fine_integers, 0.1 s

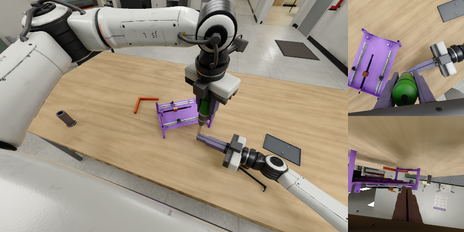R 434 2 82, 25 95 -18, -97 26 0, 1. L 445 8 232, 18 -10 -98, -49 -87 0, 36. Base. Head 18 50. Camera 144 24 542, 61 20 -76, 32 -95 0
43402,168,8183,-11279,14690,9414,112,44539,785,23175,29707,-7748,3183,3630,0,0,0,3207,8669

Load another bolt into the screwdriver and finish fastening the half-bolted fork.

43270,234,8080,-11283,14678,9416,1612,44524,799,23305,29726,-7747,3209,0,-1,-2,-1,3207,8669
